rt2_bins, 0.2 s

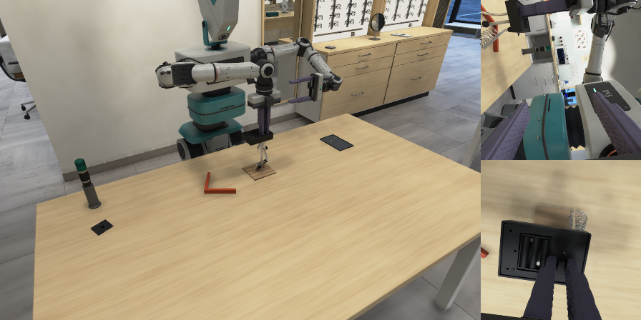R 425 5 208, 0 0 -100, 8 100 0, 14. L 286 280 277, -16 -99 -1, 0 -1 100, 85. Base. Camera 1342 -708 784, -71 46 -53, 56 83 -3

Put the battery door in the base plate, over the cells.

0 128 128 130 128 128 128 211 128 128 128 128 128 128 85 128 128 128
